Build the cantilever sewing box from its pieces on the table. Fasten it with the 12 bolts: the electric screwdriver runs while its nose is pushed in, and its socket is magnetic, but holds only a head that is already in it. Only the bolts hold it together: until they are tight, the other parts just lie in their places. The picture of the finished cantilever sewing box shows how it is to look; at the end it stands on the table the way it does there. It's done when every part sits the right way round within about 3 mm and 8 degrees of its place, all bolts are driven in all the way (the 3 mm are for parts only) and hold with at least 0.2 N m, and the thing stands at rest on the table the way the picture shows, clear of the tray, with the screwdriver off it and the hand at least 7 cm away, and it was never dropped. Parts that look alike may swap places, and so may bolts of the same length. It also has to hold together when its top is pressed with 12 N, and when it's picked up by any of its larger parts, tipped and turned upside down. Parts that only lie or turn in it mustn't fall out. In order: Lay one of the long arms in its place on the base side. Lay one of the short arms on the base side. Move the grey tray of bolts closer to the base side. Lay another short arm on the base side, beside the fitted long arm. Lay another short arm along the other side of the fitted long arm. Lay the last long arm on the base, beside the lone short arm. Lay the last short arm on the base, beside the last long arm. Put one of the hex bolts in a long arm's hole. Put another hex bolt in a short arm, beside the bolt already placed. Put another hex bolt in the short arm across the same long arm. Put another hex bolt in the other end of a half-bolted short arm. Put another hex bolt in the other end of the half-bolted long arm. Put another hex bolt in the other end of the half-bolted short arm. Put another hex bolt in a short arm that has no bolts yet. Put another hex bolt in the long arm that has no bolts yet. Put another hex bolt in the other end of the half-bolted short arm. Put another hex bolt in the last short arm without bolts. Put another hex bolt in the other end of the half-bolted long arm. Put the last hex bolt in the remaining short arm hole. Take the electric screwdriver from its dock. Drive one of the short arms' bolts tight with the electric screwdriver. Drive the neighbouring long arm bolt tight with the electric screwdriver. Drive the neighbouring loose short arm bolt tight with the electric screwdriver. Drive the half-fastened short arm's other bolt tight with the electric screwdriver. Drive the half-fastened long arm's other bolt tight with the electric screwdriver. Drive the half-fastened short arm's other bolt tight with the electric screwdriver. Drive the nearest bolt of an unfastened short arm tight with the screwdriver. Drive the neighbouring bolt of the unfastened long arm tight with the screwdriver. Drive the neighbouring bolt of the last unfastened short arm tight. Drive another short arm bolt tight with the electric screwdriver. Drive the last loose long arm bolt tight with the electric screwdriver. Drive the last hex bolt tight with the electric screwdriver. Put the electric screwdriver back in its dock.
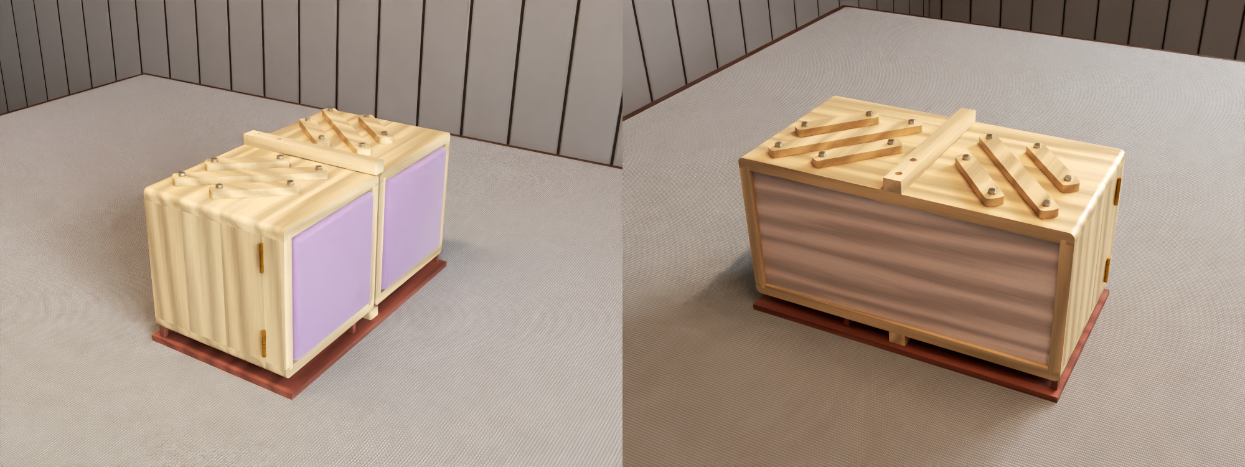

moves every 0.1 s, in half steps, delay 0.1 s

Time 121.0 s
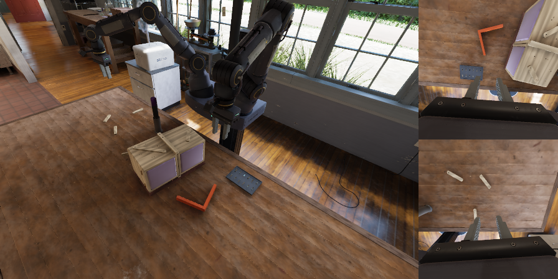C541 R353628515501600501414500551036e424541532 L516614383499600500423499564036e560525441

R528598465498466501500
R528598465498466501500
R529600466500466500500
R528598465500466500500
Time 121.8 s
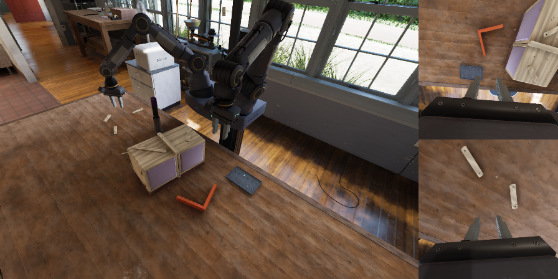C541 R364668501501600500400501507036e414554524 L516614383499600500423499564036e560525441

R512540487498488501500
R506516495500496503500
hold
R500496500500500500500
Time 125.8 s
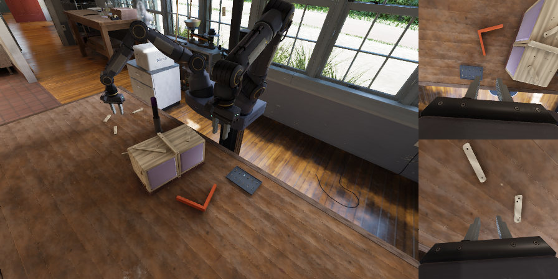C541 R358674497500600500400500500036e409563521 L516614383499600500423499564036e560525441

R418510471498498501500
R436520479
R463532488
R482536495
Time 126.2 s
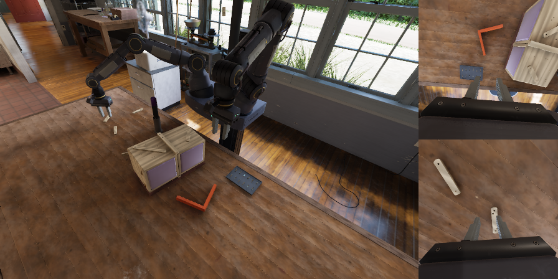C541 R344677491501600500400501499036e404575518 L516614383499600500423499564036e560525441

R495526497
R499516498
R502510499
R501508502
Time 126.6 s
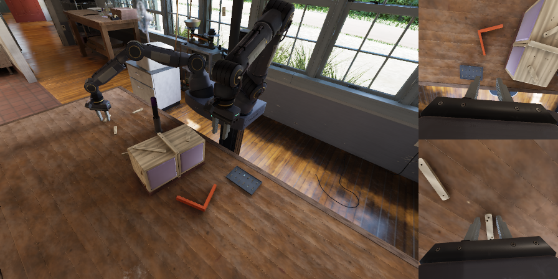C541 R341683490500600500400500499036e402582517 L516614383499600500423499564036e560525441

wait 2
R503498500
hold
R503498500500500500464
hold
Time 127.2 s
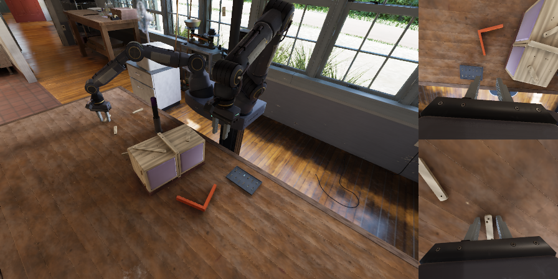C541 R341684490500600500400500499036e402583516 L516614383499600500423499564036e560525441

hold
hold
hold
hold
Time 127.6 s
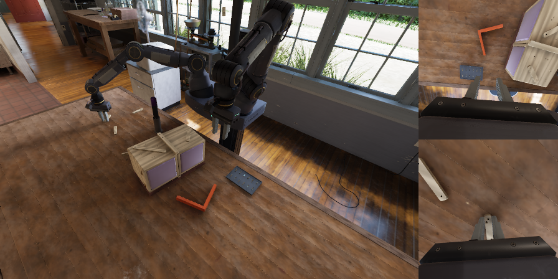C541 R341684490500600500400500499016e402583516 L516614383499600500423499564036e560525441

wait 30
R501496502
R502484499 L497500508504500505500
R505464496499500498500 L487500519509500511500
R522442486495504491500 L478500530514500519500
R543424476488508484500 L468498539521500527500
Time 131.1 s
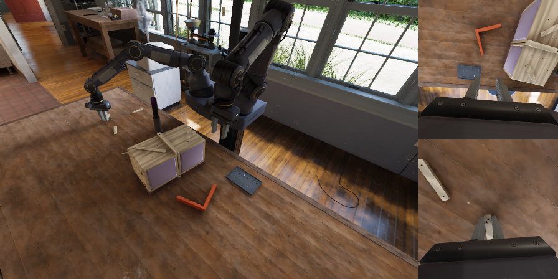C541 R342680490501600499400501499016e403579517 L514614385494600504423493563036e561525441

R561416470483512478500 L460498548526500533500
R573412468480514475500 L454496557532500539500
R577412467482514473500 L452494558533500540500
R579410465482514471500 L451492559534500542500
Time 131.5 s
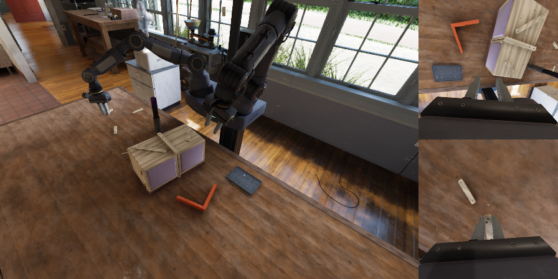C541 R354663484516598487402517507016e407565522 L505613395471593523428463559036e564526439

R579410465484514469500 L451492559534500542500
R577412467484512469500 L454492559533500540500
R576412465484512469500 L454492559533500540500
R577412464484512469500 L454490559534500542500
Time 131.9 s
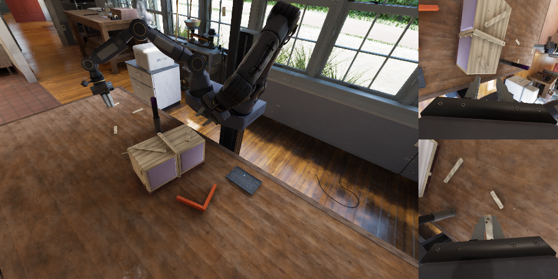C541 R370645476533591474408537513016e412556527 L495612407446573543444432547036e564528436

R580414464484512469500 L454488557534500542500
R583414464485512468500 L455488555533500540500
R587418463487512467500 L457488557533500540500
R589422459487512467500 L458486558533500540500
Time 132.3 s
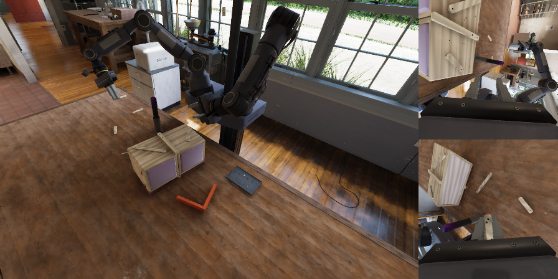C541 R384629469547580462418555515016e416550531 L486610417431547555465412530036e563531430

R593430458485512465500 L461488553532500539500
R593438461485510465500 L466490543528500534500
R602446458485510462500 L472492535524500527500
R605454459487508464500 L481494524517500520500
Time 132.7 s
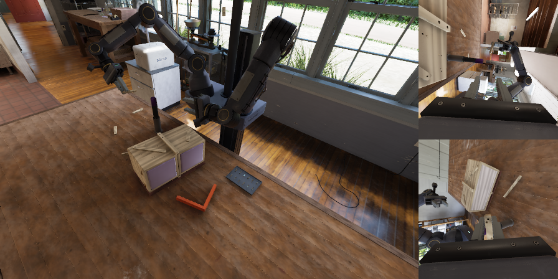C541 R405613460562560450438577515016e422542536 L477608429423510563493401507036e558539419

R606468454487508464500e511488498 L491496514509500513500
R605478450488506462500 L498498507505498506500
R604490451490506464500 L501498504
R605498453489506467500 L500500503500500500500
